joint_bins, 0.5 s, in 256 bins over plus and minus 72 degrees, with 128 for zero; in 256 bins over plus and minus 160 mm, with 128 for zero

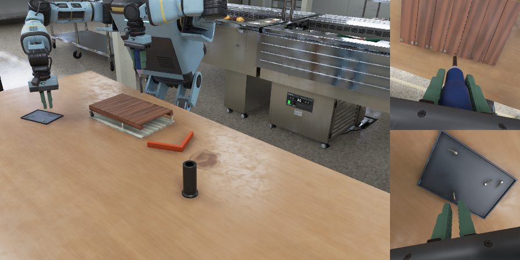R joints 128 34 -123 85 -79 63 4, 570 -235 40, 0 0 -100, 68 -74 0, 12. L joints 141 37 -101 124 -74 83 72, 393 129 215, 1 1 -100, -21 -98 -1, 34. Torso joints 384. Base. Camera 1590 935 619, -81 -38 -44, -42 91 0

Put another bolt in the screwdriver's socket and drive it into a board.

125 126 128 124 128 126 132 16 125 128 126 128 124 126 129 47 128 128 128 128
